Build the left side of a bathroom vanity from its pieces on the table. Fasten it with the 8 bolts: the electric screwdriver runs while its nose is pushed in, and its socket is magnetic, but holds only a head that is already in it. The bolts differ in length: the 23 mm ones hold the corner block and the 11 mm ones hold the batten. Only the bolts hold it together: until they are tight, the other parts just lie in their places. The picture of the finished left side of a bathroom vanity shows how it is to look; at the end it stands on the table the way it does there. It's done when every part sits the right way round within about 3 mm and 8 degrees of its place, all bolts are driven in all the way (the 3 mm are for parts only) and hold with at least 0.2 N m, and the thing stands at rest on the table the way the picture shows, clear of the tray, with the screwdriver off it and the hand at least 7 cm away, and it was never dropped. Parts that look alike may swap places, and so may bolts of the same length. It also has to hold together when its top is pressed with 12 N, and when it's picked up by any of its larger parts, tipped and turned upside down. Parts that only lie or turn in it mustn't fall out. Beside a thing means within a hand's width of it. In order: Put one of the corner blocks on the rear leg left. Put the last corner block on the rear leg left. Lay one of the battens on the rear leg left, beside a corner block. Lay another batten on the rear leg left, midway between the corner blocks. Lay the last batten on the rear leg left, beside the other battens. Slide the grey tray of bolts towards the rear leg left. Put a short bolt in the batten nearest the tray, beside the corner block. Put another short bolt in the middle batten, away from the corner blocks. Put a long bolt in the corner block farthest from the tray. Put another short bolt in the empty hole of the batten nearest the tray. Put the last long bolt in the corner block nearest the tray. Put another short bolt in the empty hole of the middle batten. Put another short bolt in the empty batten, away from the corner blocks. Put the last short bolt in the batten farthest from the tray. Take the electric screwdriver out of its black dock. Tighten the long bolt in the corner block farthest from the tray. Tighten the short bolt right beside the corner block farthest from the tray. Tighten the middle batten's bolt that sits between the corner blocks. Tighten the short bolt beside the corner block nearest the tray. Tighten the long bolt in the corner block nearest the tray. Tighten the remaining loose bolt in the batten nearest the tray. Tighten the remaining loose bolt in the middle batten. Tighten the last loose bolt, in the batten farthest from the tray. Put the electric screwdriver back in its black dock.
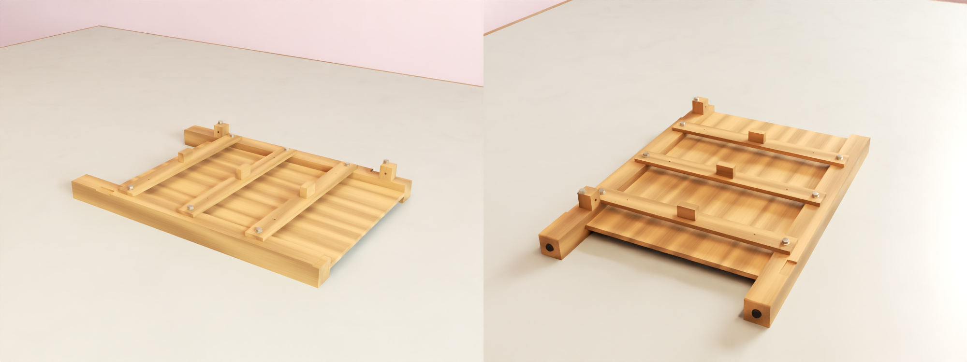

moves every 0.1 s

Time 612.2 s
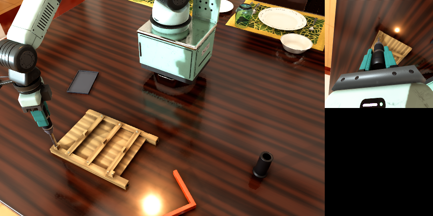C545 R408659397501600500484500599031e442564461

hold
hold
hold
R500504500
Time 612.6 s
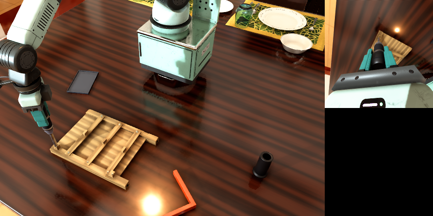C545 R408659397501600500484500599031e442564461

hold
hold
hold
hold
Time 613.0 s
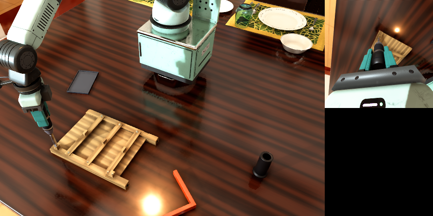C545 R408660397501600500484500599031e442564461

hold
R500504500
hold
hold
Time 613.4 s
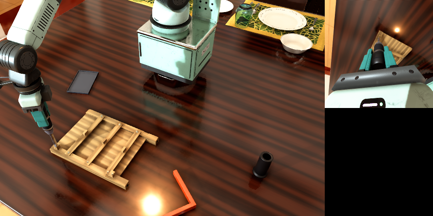C545 R408660397501600500484500599031e442564461

hold
hold
R500504500
hold
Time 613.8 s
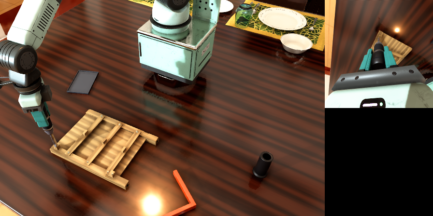C545 R408660397501600500484500599031e442564461

hold
hold
hold
R500504500
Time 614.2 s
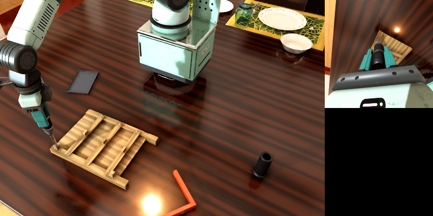C545 R408660397501600500484500599031e442564461

hold
hold
hold
hold
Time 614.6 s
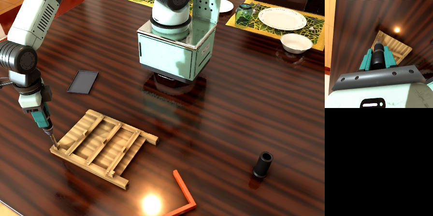C545 R408660397501600500484500599031e442564461

R501504500
hold
hold
hold
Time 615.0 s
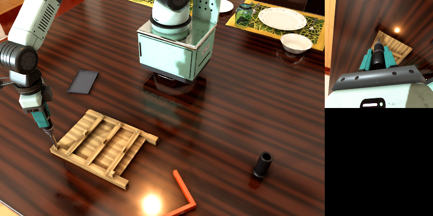C545 R408660397501600500484500599031e442564461

R500504500
hold
hold
hold
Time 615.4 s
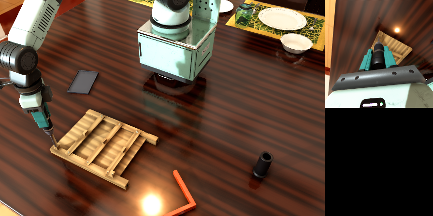C545 R408660397501600500484500599031e442564461

hold
hold
R500504500
hold
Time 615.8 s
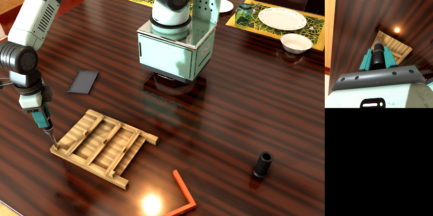C545 R408660397501600500484500599031e442564461

hold
hold
hold
R500504500
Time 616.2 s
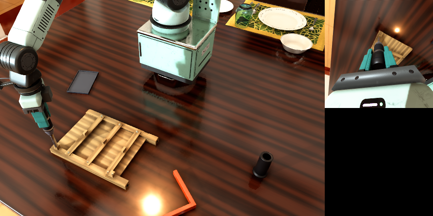C545 R408661397501600500484500599031e442564461

hold
hold
hold
hold
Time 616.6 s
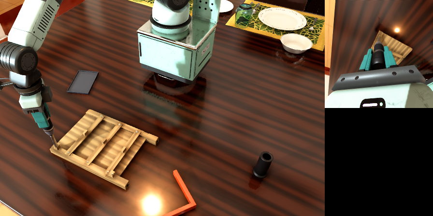C545 R408661397501600500483500599031e442564461

hold
hold
hold
hold
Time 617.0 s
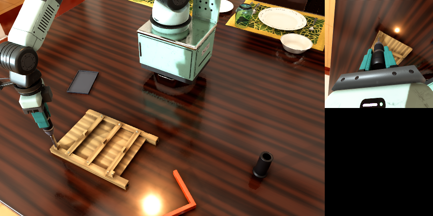C545 R408661397501600500484500599031e442564461

hold
hold
hold
hold
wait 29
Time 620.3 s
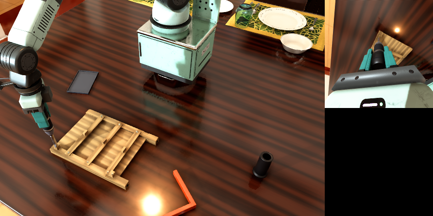C545 R408661397501600500484500599031e442564461

R501502501499500501500
R502500502498500502500
R504500505496500504500
R507501508493500506500
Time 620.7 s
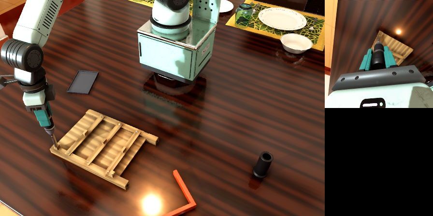C545 R409660398498600497484503599031e443561462

R509502511490500508500
R510502512490500508500
R510503513490500509500
R510504512490500509500
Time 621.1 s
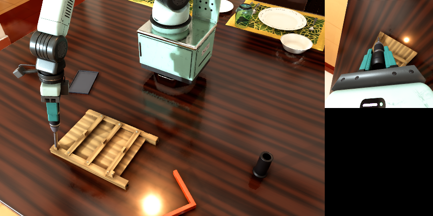C545 R414661403483596479482518597031e449549468

R509504512491500508500
R508504510492500507500
R507503508494500506500
R506501506496500504500
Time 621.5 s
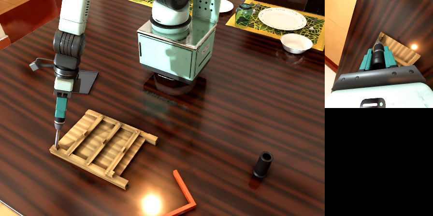C545 R417663407473591468480527594031e460543464

R503499503498500502500
R501497501
R503494504
R508491508
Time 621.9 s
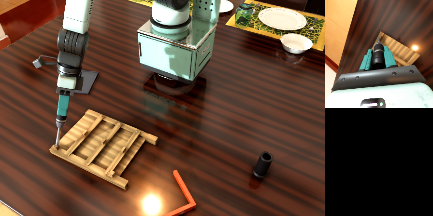C545 R418661409472590467480528594031e463541464

R515490515502504498500
R522492521505508495500
R526494526507510492500
R527495529508511490500
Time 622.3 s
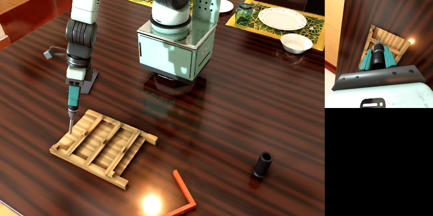C545 R426659416475594475490523597031e467536468

R527496530508512490500
R526498530507511490500
R524499529506510490500
R521500528506509491500
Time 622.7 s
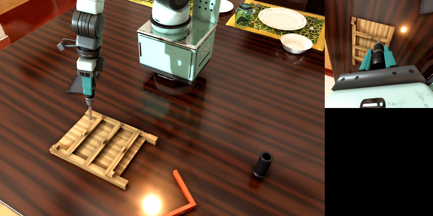C545 R438658430488599489510512599031e467532475

R518502523504507493500
R513503516502504496500
R508504510
R504504505
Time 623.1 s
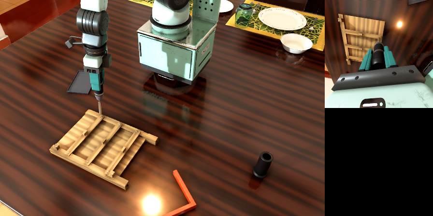C545 R443659437492599492516509598031e467531478

R502503502
R501502501
R500502500
hold
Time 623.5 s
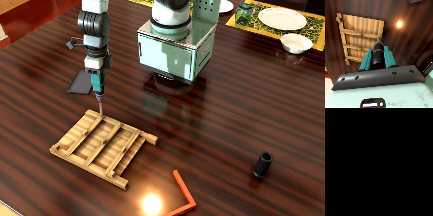C545 R443661437492599492516509598031e467531477

hold
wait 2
Re493501506
hold
hold
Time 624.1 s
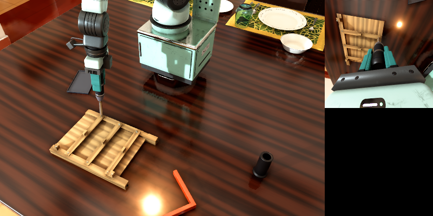C545 R443661437492599492516509598031e465532478

hold
R500499500
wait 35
R504500500500501503500
R511501499500503509500
R516502499501506513500
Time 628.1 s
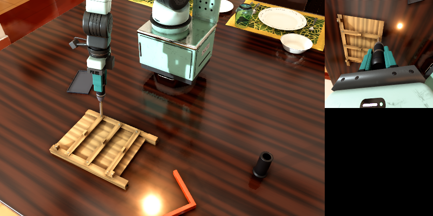C545 R445661437486599493517510598031e470531474

R511503503501509514500
R512502499500505511500
R512500495500500506500
hold
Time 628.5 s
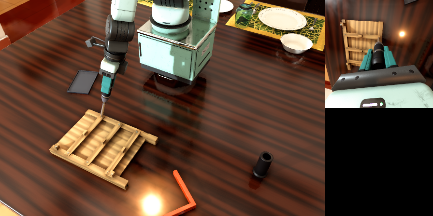C545 R450662436471596494522512597031e491531462

hold
hold
R500499500
R500499500500500501500
hold
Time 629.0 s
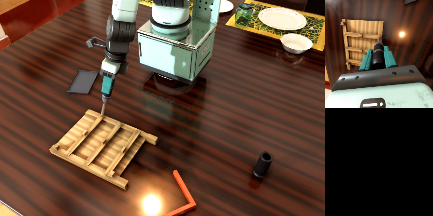C545 R451662436471596494521512597031e492531461

hold
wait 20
R500500500
R500502500
R500502500
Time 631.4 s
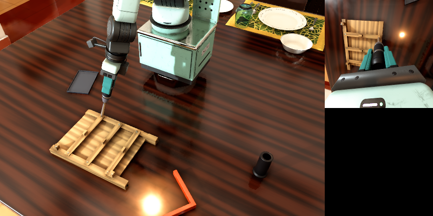C545 R451662436471595494521512597031e492531460

R500501500
R499501500
R499501500
R500501500
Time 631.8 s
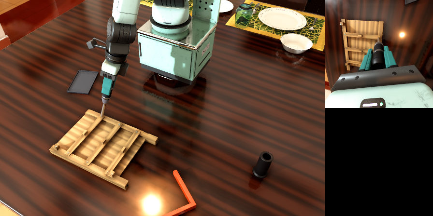C545 R450663436471595495521512597031e493532459

R499501499500500499500
R494500499501500494500
R488498498502500489500
R483497498502500486500
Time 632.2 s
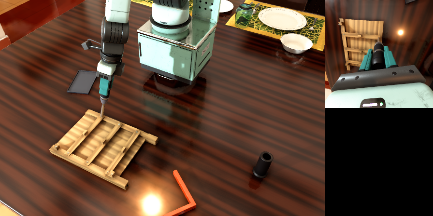C545 R448663435478597496522509597031e480532465

R481497498503500484500
R481499498502500485500
R484500498502500488500
R491500499501500493500
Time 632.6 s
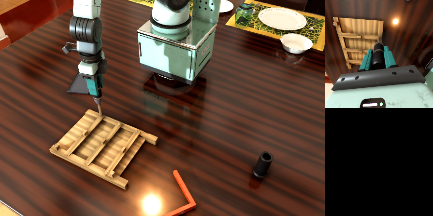C545 R441662434497600499523502597031e459536477

hold
hold
hold
hold
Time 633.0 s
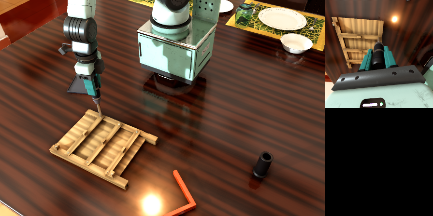C545 R440662434501600499523500597031e457537478

hold
hold
hold
hold
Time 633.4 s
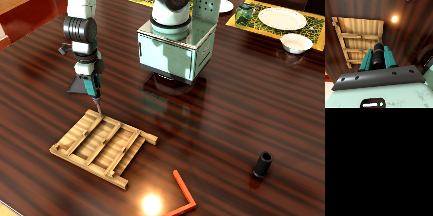C545 R440662434501600499523500597031e457537478

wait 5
R500501500
R500502500
R500503500
R500504500
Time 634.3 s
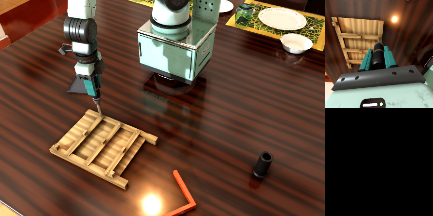C545 R440662434501600500523500597031e457537478

R500504500
R500504500
hold
hold
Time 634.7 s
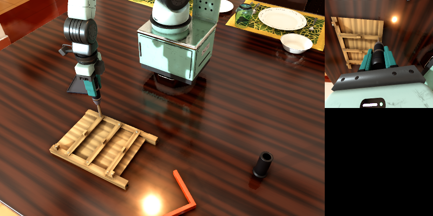C545 R440663434501600500523500597031e456537477

R500503501
hold
hold
hold
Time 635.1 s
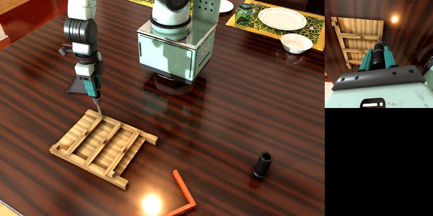C545 R440663434501600500523500597031e456537478

R500504500
hold
hold
hold
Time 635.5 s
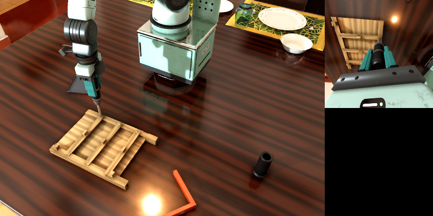C545 R440663434501600500523500597031e456537477

hold
hold
hold
hold
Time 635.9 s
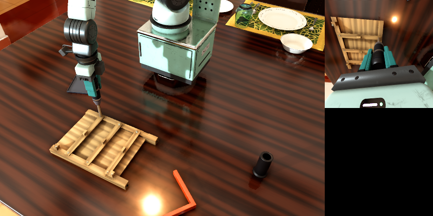C545 R440663434501600500523500597031e456537477

hold
hold
R500504501
hold
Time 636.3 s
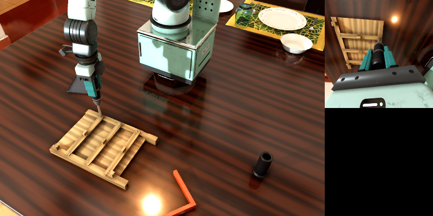C545 R440663434501600500523500597031e456537477

hold
hold
hold
hold
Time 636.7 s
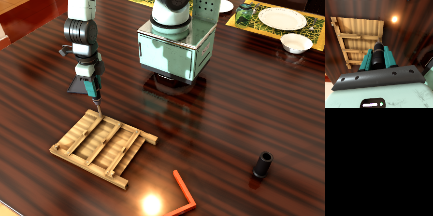C545 R440663434501600500523500597031e456538477

hold
hold
R500503500
hold
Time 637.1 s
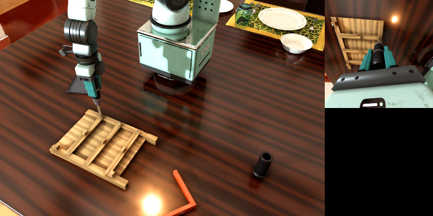C545 R440664434501600500523500597031e456538477

hold
R500504501
hold
hold
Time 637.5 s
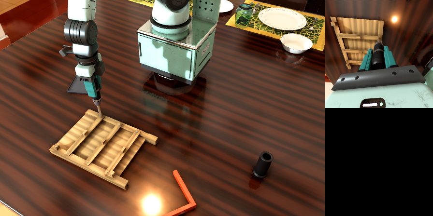C545 R440664434501600500523500597031e456538477

hold
hold
hold
hold
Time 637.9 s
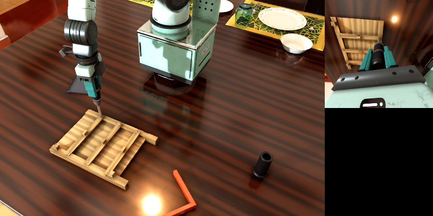C545 R440664434501600499523500597031e456538477

hold
hold
hold
hold
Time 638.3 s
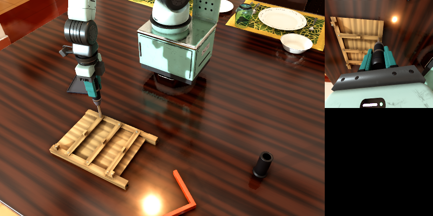C545 R440664434501600499523500597031e456538477

hold
Re493504502
hold
hold
hold
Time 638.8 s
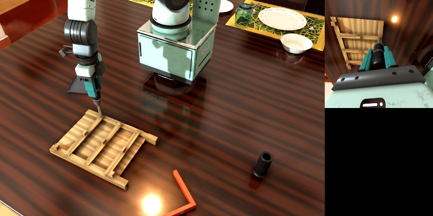C545 R440664434501600500523500597031e455538478

hold
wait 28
R501501500501500502500
R503499499502500503500
R507500496504500506500
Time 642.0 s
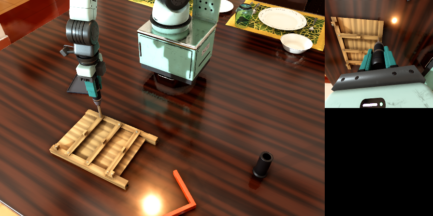C545 R440663434499600501523500597031e456537477

R510501495505500509500
R513502493506500512500
R513503493507500512500
R514503492507500512500
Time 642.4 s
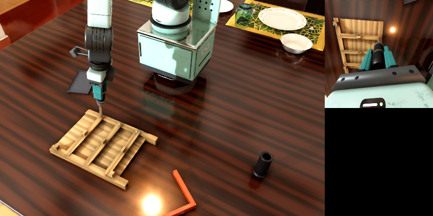C545 R445664431483598509523495597031e469536465

R514504492507500511500
R513504492507500511500
R512504493506500510500
R509503495504500507500
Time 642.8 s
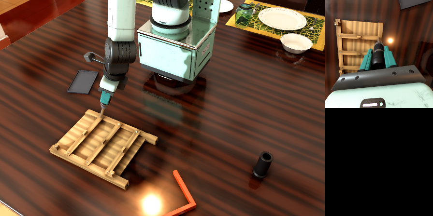C545 R451665428467592519525490596031e480539454

R506501497503500505500
R503498498
R502496499
R503491497500501500500
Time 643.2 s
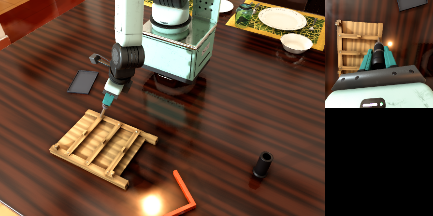C545 R452665427463590521526488596031e483540452

R505488494500503498500
R507488489500507495500
R507491486500510492500
R508493484500512491500
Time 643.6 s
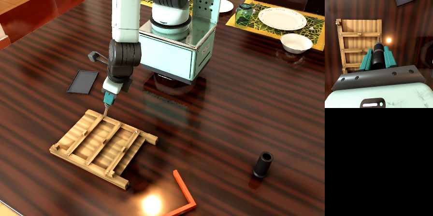C545 R455661423471593524533486593031e480539454

R509494484499513490500
R509496485499512490500
R508498488498510491500
R507501491499507494500
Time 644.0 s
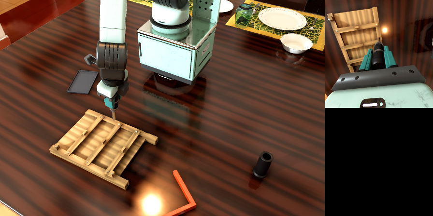C545 R459659417489596526546482587031e474542455

R506502494499505496500
R504503496
R502503498
R501503499
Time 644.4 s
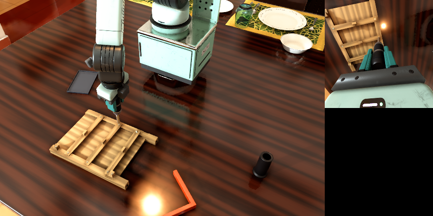C545 R460661415493596525550481585031e473543454

R501503500
hold
R500500500
hold
hold
